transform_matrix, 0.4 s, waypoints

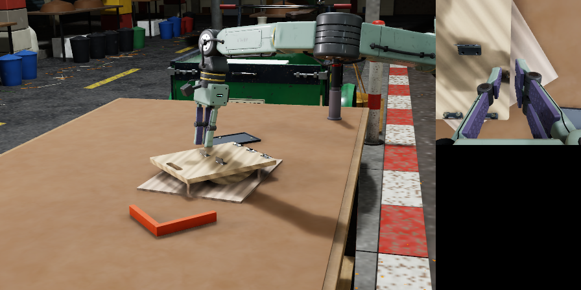R 832 84 64, 10 12 -99, 74 -67 0, 19. Base. Camera 386 1511 483, 27 -92 -28, -96 -27 -2
matrix: 0.663 0.742 0.105 0.832 0.732 -0.671 0.117 0.084 0.157 -0.001 -0.988 0.064; gripper: 0.019
base: 0.000 0.000 0.000

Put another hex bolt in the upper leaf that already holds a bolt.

matrix: 0.544 0.737 0.401 0.826 0.589 -0.676 0.443 0.081 0.597 -0.004 -0.802 0.063
